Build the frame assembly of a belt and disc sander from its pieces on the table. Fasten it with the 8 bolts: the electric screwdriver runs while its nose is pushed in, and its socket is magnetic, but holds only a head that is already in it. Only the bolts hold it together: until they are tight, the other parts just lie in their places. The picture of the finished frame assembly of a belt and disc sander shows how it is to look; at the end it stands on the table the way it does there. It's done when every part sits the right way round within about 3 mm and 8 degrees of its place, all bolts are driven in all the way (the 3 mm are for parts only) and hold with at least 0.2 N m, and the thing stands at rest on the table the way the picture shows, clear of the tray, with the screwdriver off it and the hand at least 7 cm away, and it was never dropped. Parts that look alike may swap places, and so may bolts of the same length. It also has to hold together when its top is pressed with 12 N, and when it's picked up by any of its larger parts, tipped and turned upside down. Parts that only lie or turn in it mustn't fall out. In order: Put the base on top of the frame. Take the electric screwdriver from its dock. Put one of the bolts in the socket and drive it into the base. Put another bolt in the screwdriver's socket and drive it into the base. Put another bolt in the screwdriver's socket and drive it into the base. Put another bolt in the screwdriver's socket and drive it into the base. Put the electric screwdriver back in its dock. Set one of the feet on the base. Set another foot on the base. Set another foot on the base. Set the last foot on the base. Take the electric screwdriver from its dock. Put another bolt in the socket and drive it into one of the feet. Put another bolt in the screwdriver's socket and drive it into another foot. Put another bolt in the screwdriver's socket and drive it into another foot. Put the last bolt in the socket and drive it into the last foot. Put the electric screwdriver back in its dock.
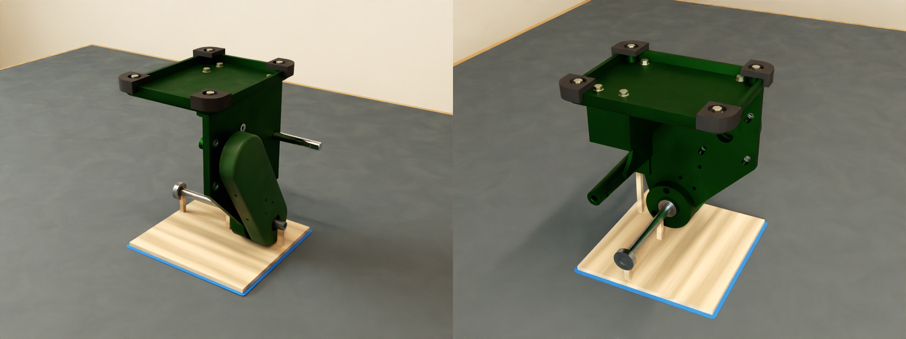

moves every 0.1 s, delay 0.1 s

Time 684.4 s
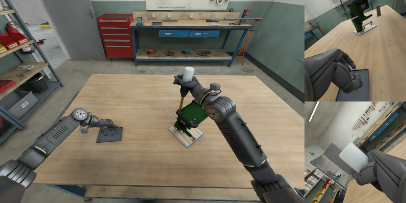C544 R521570357406497534534498594000t515542599i517545604m504536600r490541603l476563592e589612266 L438653344522595477413508452006t514474590i515447591m505463562r491466555l482467550e396600274

L496509511513520508500
Rl501500500 L496509511513520508500e511495518
L496509510512519507500
L496509510511518507500e508491517
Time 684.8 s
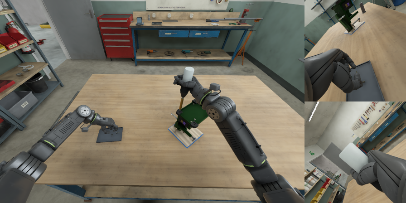C544 R521570357406498534534498594000t515542599i517545604m504536600r490541603l475563592e589612267 L436656348510599486404506471006t514474590i515447591m505463562r491466555l482467550e399599278

L496508508510516506500
R500499498499500499500 L496506507509513505500
L497503504506508503500
L498501501503504502500
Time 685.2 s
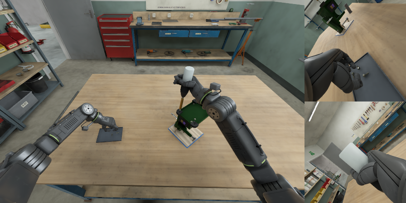C544 R521570357406498533534498594000t515542599i517545604m504536600r490541603l476564592e589612267 L434659352501600498400501492006t514474590i515447591m505463562r491466555l482467550e401597283

hold
hold
L501499499
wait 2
Rl499500500
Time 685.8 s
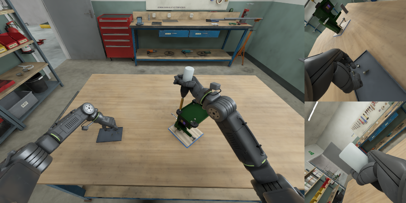C544 R521570357406498534534498594000t515542599i517545604m504536600r490541603l476564592e589612267 L434659353500600500400500495006t514474590i515447591m505463562r491466555l482467550e401597283

hold
hold
Rl501499500
hold
hold
hold
Rr500498499
Rl499500500
hold
hold
hold
Rl501499500
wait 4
L500500498
L500504495500498500500t500497499i500502499m500500499l500500499
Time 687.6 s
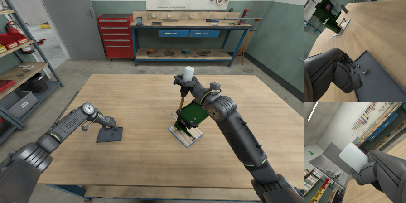C544 R521570357406498533534498594000t515542599i517545604m504536600r489540602l476563592e589612267 L434659353500600500400500495006t514474590i515447591m505463562r491466555l482467550e401597283

L500509492500496500500i500503499m500500497r500500498l501500498
L500514490501495500500t501496499i501503499
Rl499500500 L499516489501495500500i500503499m500500497r500500498l501500498
L499515491501496500500t500501501i500499501m500500502r500500501l500500501
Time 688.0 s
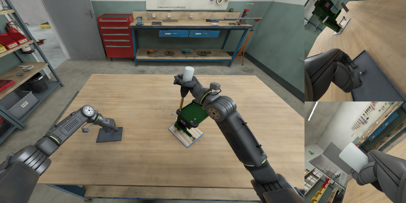C544 R521570357406498533534498594000t515542599i517545604m504536600r489540602l476563592e589612267 L434662351500600500400500491003t515472589i515449590m505463560r491466554l482467548e400598281

L499512494500497500500
Rl501500500 L500507497
Lm500500502r500500501l500500501
Lt500501500
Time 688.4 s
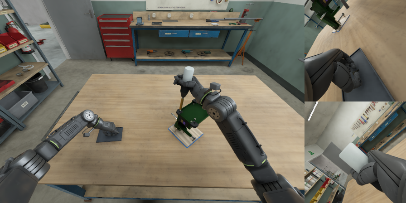C544 R521570357406498534534498594000t515542599i517545604m504536600r489540602l475563592e589612267 L434667349500600500401500487004t515472590i515449591m505464561r491466555l482467549e400600279

hold
Rl499500500
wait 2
L500500499i499499500
Rl501499500 L500501499i499499501
hold
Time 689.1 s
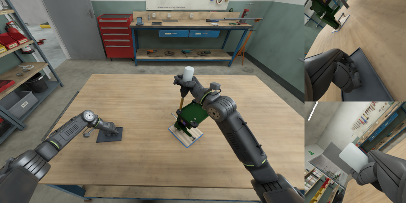C544 R521570357406498533534498594000t515542599i517545604m504536600r489540602l475563592e589612267 L434667349500600500401500487004t515473590i515448591m505464562r491466555l482467550e400600279

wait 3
Lt500497499i500502499m500500499
Lt501495498i501504498m500500498r500500498l500499498
Lt501493497i501506497m500500497l501500498
Li501505498m500500497r500500498
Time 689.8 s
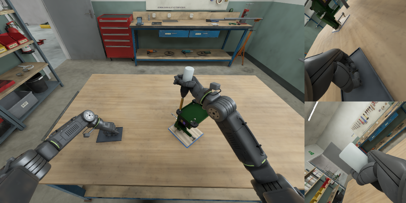C544 R521570357406498534534498594000t515542599i517545604m504536600r489540602l476562592e589612267 L434667349500600500401500487000t515470589i516451590m505464561r491466554l482467549e401600279

L500500498m500500497r500500498l501500498
Lt499505503i499497503m500500503r500500502l500500502
L500501499t499503502i499499502
L500501499t500500501i500500501m500499501r500500501l500500501
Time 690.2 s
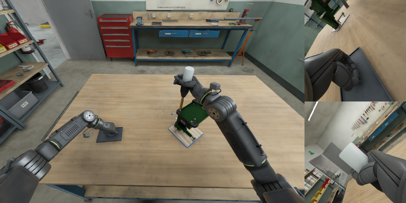C544 R521570357406498534534498594000t515542599i517545604m504536600r489540602l476562592e589612267 L434667349500600500401500487000t515467588i516454589m505464559r491466553l483467547e401600279

Lt500497499i500502500m500500498r500500498l500500498
Rl499500500 L500501499t500496499i500503500
Lt500496499m500500497r500500498l500500498
Lt500498500i500501501r500500498l500500498
